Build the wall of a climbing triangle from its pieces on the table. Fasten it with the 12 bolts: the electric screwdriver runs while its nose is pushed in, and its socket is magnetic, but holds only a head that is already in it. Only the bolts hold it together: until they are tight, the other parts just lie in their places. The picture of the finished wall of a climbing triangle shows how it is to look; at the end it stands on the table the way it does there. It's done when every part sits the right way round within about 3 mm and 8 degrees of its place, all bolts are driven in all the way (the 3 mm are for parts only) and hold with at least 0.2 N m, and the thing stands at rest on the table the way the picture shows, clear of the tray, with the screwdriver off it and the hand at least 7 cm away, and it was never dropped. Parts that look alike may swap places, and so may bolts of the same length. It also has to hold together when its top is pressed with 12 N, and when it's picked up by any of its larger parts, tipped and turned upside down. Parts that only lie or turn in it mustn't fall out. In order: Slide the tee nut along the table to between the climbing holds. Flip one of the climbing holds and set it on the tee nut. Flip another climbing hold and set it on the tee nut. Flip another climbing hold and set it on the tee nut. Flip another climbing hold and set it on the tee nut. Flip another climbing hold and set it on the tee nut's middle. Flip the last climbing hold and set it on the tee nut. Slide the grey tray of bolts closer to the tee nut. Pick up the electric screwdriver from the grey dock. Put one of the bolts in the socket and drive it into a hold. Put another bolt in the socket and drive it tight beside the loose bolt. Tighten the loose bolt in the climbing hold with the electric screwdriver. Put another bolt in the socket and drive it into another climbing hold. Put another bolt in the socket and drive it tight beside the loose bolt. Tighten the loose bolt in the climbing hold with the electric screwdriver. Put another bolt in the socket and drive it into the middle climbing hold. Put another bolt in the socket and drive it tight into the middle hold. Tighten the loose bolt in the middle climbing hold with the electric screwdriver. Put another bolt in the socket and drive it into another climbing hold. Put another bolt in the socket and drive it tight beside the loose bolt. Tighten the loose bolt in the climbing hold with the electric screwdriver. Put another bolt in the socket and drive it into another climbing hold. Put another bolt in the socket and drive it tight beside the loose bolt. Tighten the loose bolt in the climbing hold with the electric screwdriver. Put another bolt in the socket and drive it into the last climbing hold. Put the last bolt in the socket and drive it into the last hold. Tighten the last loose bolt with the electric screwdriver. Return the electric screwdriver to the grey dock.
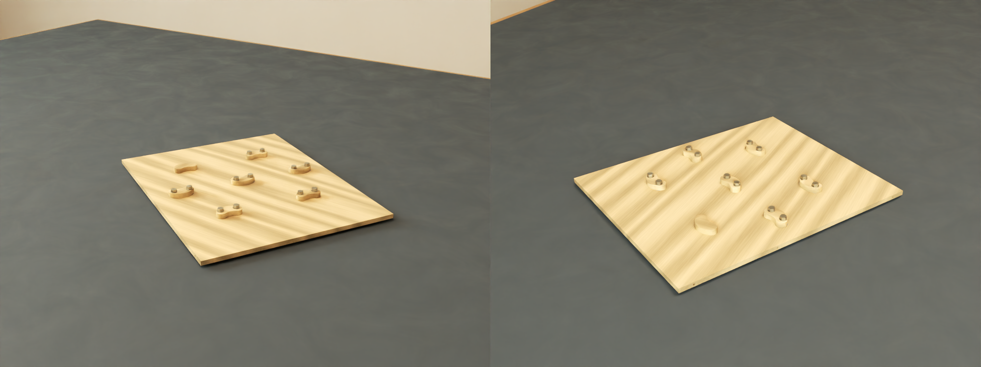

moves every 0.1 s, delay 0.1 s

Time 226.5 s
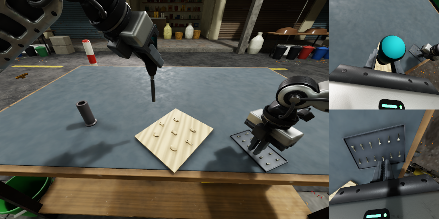C538 R573590312501600500536500407007e622519261 L494526337543571556579500439035e408524299

R500505501500502500500
R500505500
R500505500
R500505500
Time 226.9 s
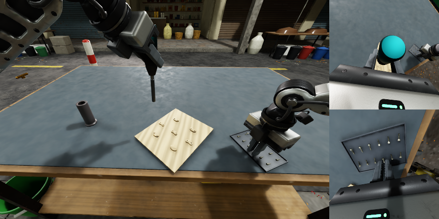C538 R573592312501600500532500405007e621520261 L494526337543571556579500439035e408524299

R500505500
R500500500
hold
hold
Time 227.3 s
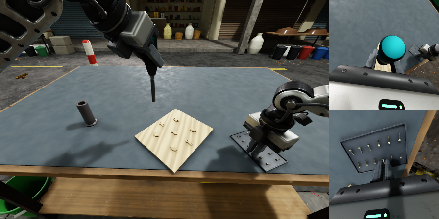C538 R574593312501600500532500405007e622520262 L494526338543571556579500439035e408524299

hold
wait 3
R500500500500500500497
hold
hold
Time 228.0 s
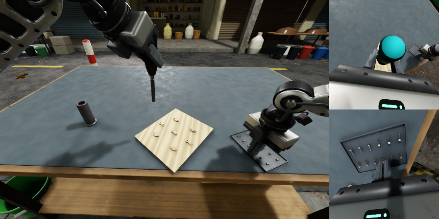C538 R573593312501600500532500405002e621520262 L494526337543571556579500439035e408524299

hold
hold
hold
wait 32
R500496500 L501499500
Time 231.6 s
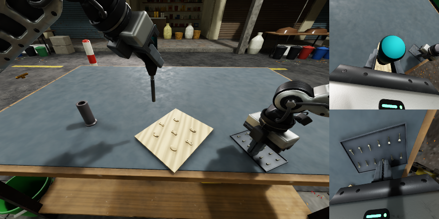C538 R573593312501600500532500405002e621520262 L494526337543571556579500439035e408524299

R499492500500499501500 L503499499
R496486502500494504500 L505499499
R492482504501487507500 L507499499
R487484506503479512500 L510499500
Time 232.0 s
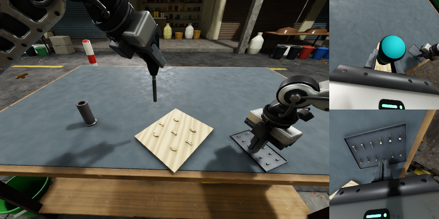C538 R572588313497600500538501408002e622520261 L495526337543571556579500439035e409524299

R483489507504472515500 L513500499
R481493508506469517500 L515500499
R480494509509469517500 L516500499
R481493509511470517500 L518500499
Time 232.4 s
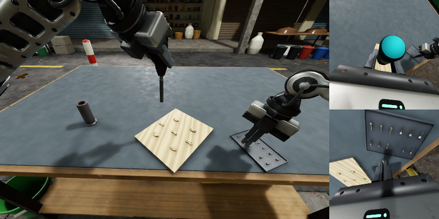C538 R565584316474597501570519431002e623522259 L501526337543571556579500439035e413523301

R481493509513470517500 L519500499
R481493508514471516500e501506500 L520499499
R481492508516472516500 L519499499
R481492508518473516500 L519499498
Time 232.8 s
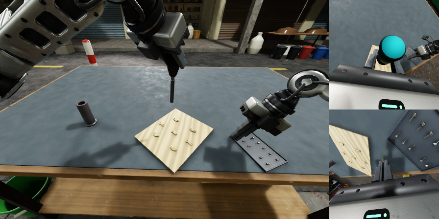C538 R557581319451587502583548472002e624525259 L509527337543571556579500439035e420521304

R482492508520474517500 L519500499
R482492508522476517500 L519500499
R482492508523477516500 L519500499
R482491509525478516500 L520500499
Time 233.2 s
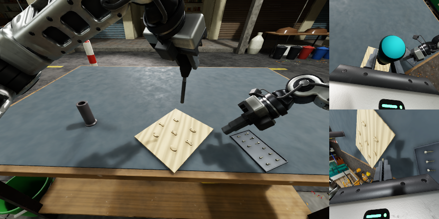C538 R549578323430571503570568519002e624530259 L517527336543571556579500439035e428520305

R482491509526480516500 L520500499
R482491508527482516500 L519499498
R483491508528483516500 L519498498
R483491508529485516500 L517499498
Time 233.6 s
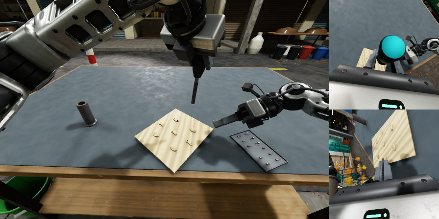C538 R541574327414551504542566562002e623536261 L526527336543571556579500439035e435518307

R483491508530487516500e495516507 L514501498
R483490508531489515500 L508502499
R484490509532491515500 L503502500
R485491508531493515500 L501502500
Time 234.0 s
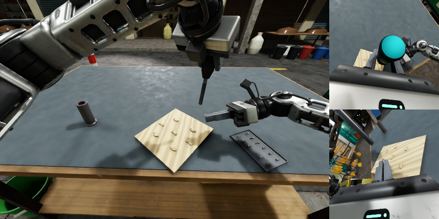C538 R533569330404528505515537592002e621543265 L531528336543571556579500439035e441517307

R487492507529495514500 L500502500
R490494505522497510500 L500502500
R494496503513498507500
R497498501506499503500
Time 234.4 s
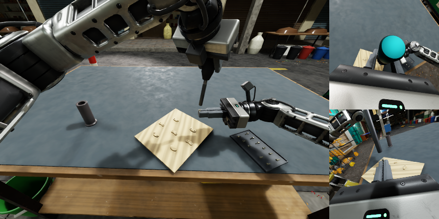C538 R529566333400508504505503600002e617553267 L531529336543571556579500439035e441518307

R499500500502500501500
hold
hold
hold
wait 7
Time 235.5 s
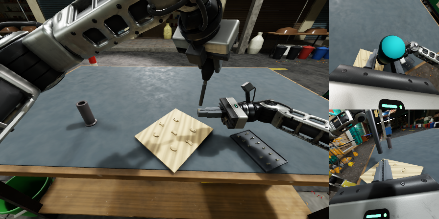C538 R528566333400506504504500600002e616554267 L531529336543571556579500439035e441518307

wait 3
L500501499
L500503500
L500505500
L500507501
L500507500
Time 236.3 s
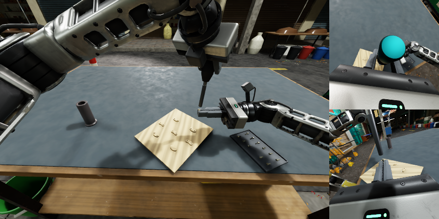C538 R528566333400506504504500600002e616554267 L531531336543571556579500439035e440518307

R500499500 L500506500
L500505500
L500506500
L500507500
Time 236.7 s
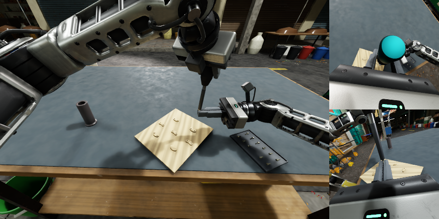C538 R528566333400507504504500600002e616554267 L531533336543571556579500439035e440520307

L500508500
L500507500
L500506500
hold
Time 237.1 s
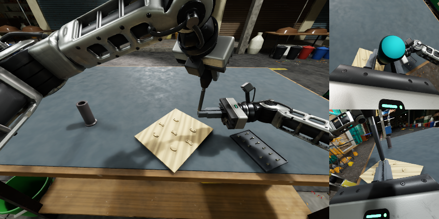C538 R528567333400507504505501600002e616554267 L531535336544571556579500439035e439521308

L499504500
hold
L500504499
hold
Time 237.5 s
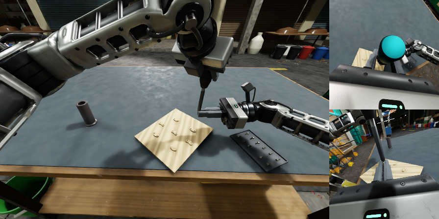C538 R528567333400506504504500600002e616554267 L531535336544570556579500439035e439521308

L501503500
L501500500
L500498500
hold
